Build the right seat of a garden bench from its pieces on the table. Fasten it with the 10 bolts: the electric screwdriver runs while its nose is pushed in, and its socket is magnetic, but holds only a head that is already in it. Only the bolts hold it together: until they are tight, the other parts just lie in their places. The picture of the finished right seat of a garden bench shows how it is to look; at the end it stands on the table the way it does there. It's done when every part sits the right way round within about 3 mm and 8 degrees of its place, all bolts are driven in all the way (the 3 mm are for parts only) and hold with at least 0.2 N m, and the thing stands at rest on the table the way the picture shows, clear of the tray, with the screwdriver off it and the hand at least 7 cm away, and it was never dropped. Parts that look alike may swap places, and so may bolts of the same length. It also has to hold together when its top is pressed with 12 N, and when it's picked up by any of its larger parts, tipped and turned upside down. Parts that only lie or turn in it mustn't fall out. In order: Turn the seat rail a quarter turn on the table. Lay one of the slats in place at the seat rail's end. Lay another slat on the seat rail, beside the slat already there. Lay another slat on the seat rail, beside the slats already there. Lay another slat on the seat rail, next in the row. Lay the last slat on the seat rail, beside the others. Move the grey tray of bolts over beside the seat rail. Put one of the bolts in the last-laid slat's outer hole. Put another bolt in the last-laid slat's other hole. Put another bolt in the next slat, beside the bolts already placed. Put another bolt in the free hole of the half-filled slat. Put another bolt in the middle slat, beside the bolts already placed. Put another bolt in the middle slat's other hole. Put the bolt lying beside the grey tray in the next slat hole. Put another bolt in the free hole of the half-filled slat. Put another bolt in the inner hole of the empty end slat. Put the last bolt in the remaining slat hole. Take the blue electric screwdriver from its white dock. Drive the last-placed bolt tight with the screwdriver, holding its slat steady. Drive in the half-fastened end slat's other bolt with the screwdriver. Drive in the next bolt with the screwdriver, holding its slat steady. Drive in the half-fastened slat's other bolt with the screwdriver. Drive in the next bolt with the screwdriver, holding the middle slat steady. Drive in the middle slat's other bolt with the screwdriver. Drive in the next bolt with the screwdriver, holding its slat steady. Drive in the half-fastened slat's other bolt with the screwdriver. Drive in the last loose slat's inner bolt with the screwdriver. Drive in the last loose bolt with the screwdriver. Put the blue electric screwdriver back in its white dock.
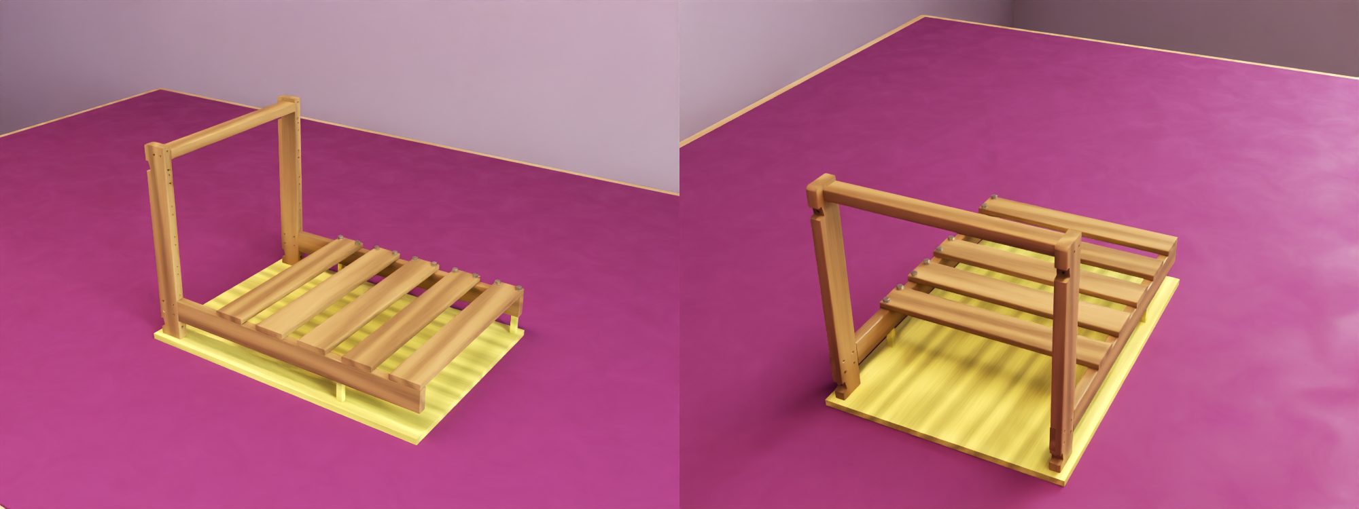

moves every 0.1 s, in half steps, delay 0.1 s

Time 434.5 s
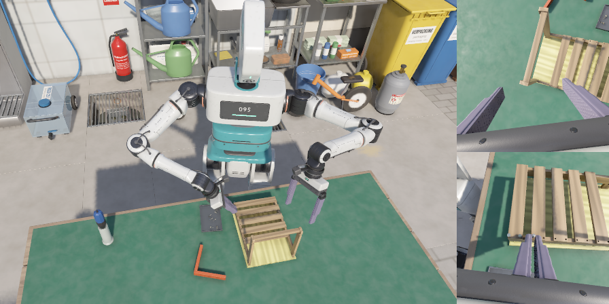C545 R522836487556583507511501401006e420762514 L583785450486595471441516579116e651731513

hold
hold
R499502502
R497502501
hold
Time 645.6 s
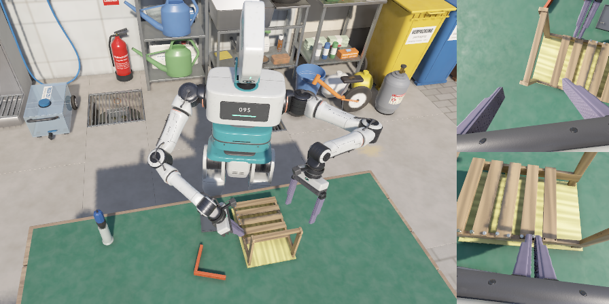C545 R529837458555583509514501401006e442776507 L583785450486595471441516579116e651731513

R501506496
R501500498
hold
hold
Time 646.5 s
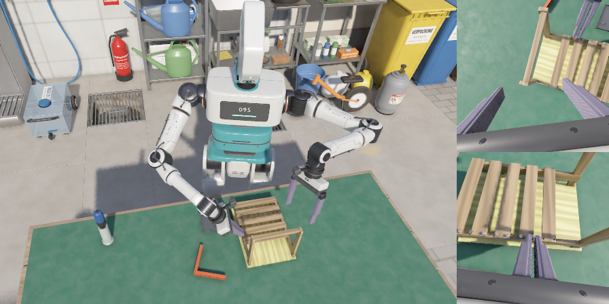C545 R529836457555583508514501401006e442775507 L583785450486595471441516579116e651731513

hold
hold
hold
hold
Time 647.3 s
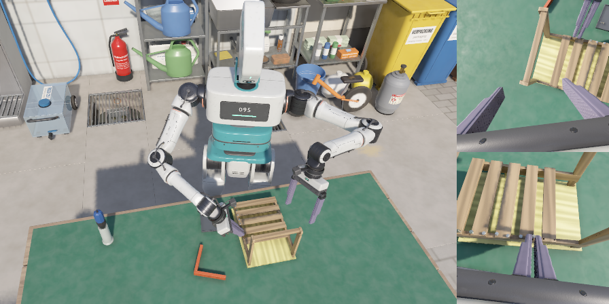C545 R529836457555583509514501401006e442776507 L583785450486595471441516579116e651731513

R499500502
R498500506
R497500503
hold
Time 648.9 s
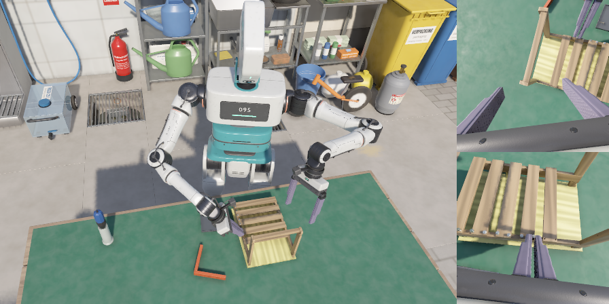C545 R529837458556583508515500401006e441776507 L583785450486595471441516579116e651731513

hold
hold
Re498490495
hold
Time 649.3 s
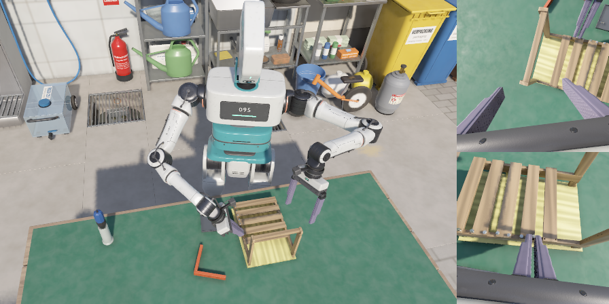C545 R529837458556583508515500401006e441776507 L583785450486595471441516579116e651731513

R500502500502500501500
R499504502502502501500
R497506501
R497506501
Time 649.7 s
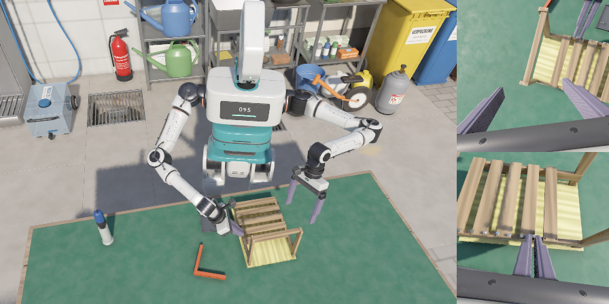C545 R529837458555583509514501401006e441775507 L583785450486595471441516579116e651731513

hold
hold
hold
R500500500
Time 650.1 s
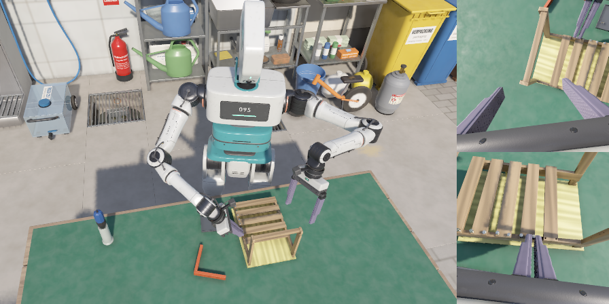C545 R529838458556583508514501401006e441775507 L583785450486595471441516579116e651731513

R500498500
hold
hold
hold
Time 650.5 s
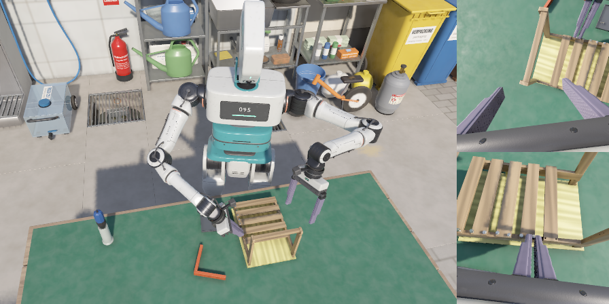C545 R529838458555583509514501401006e441775507 L583785450486595471441516579116e651731513

hold
hold
hold
hold
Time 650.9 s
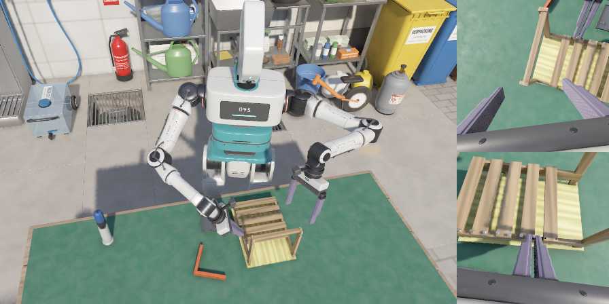C545 R528838458555583509514501401006e441775507 L583785450486595471441516579116e651731513

hold
hold
hold
hold
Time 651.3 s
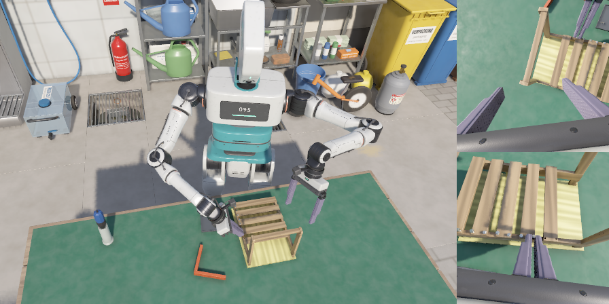C545 R528838458555583509514501401006e441775507 L583785450486595471441516579116e651731513

hold
hold
hold
hold
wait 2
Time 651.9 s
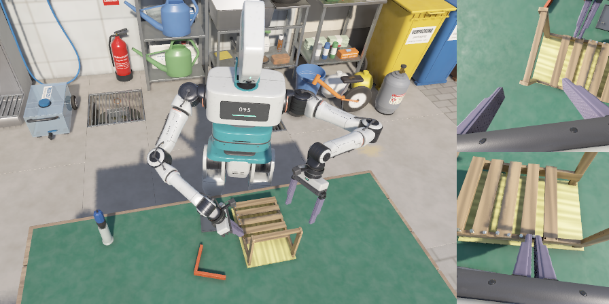C545 R528838458555583509514501401006e441775507 L583785450486595471441516579116e651731513

hold
hold
hold
hold
hold
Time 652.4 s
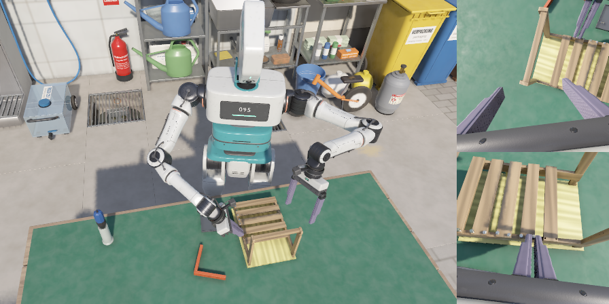C545 R528838458555583509514501401006e441775507 L583785450486595471441516579116e651731513

hold
hold
hold
hold
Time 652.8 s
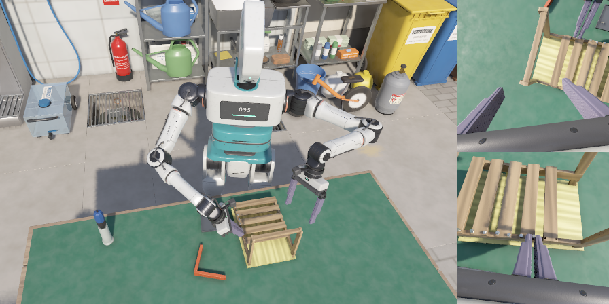C545 R528838458555583509514501401006e441775507 L583785450486595471441516579116e651731513

hold
hold
hold
hold
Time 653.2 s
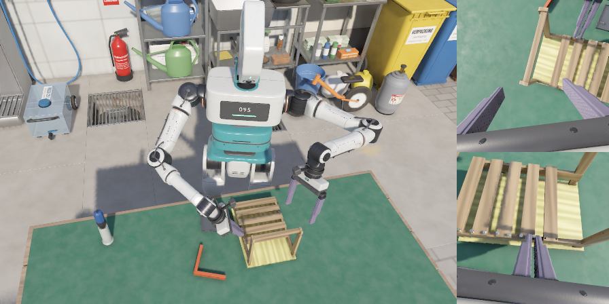C545 R529838458555583509514501401006e441775507 L583785450486595471441516579116e651731513

hold
hold
hold
hold
hold
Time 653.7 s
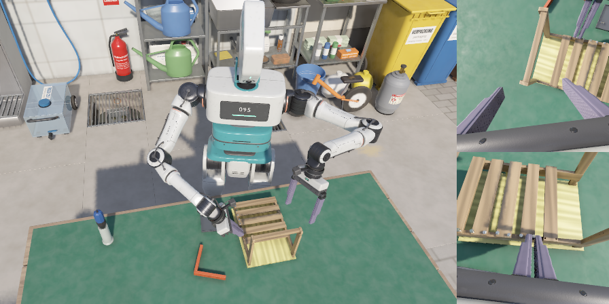C545 R529838458555583509514501401006e441775507 L583785450486595471441516579116e651731513

hold
hold
hold
hold
hold
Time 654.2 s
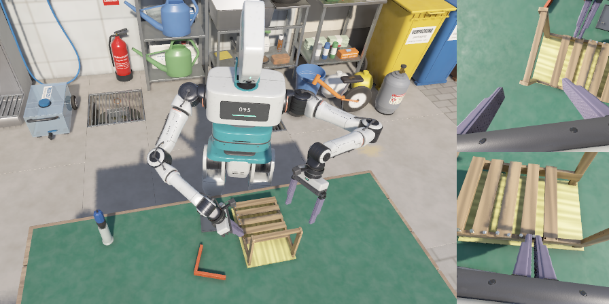C545 R529838458555583509514501401006e441775507 L583785450486595471441516579116e651731513

hold
hold
hold
hold
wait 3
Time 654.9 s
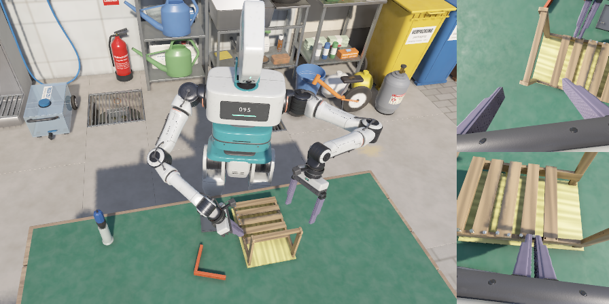C545 R529838458555583509514501401006e441775507 L583785450486595471441516579116e651731513

hold
hold
hold
hold
hold
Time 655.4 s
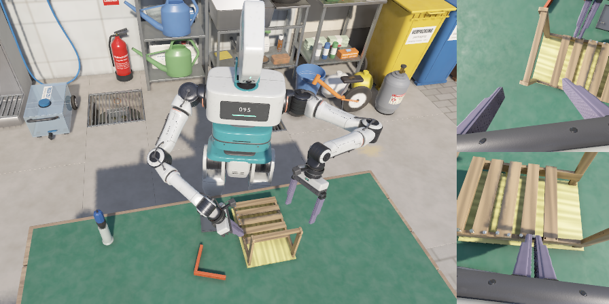C545 R529838458555583509514501401006e441775507 L583785450486595471441516579116e651731513

hold
hold
hold
R497500501500500500514
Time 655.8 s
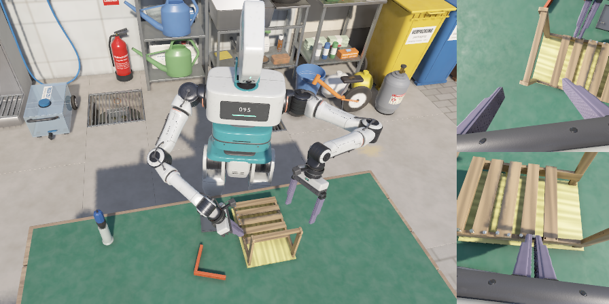C545 R529838458555583509514501401006e441775507 L583785450486595471441516579116e651731513

R497500501500500500505
hold
hold
hold
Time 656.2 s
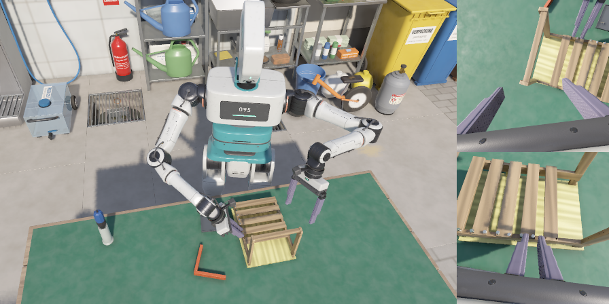C545 R528838458555583508514501401020e441775507 L583785450486595471441516579116e651731513

hold
hold
hold
R502498501
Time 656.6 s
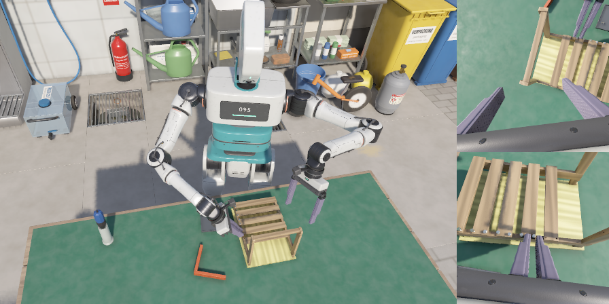C545 R528838458555583509514501401011e441775507 L583785450486595471441516579116e651731513

R502494501
R500488500
R497482501504502501500
R494476504508508503500
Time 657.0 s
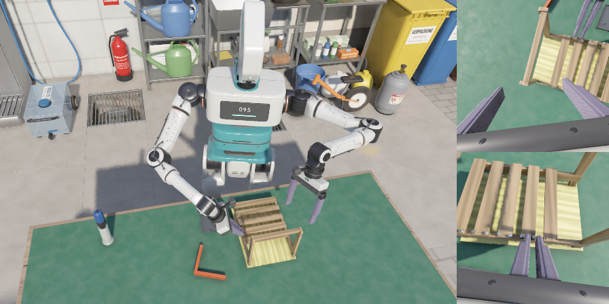C545 R528836458555583509514501401011e440774507 L583785450486595471441516579116e651731513

R488478510515518505500
R481486518524530509500
R473494526535540515500
R468502531543548518500
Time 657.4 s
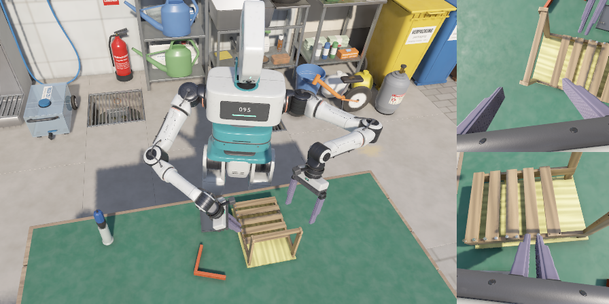C545 R525832462552584512495516401011e438772507 L583785450486595471441516579116e651731513

R462504533544554520500
R462506535543556522500
R462504533540558523500
R463504531540558525500
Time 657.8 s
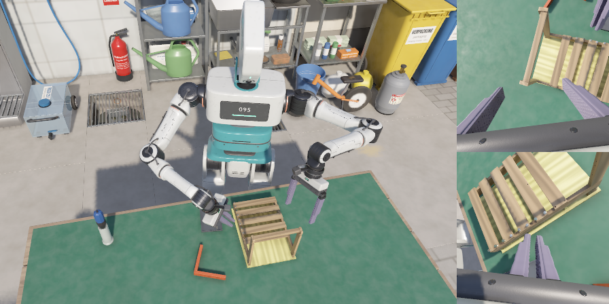C545 R517832470545587519453542423011e434771508 L583785450486595471441516579116e651731513

R463506531540558525500
R462508533539558527500
R462508533538558529500
R463506531536558530500
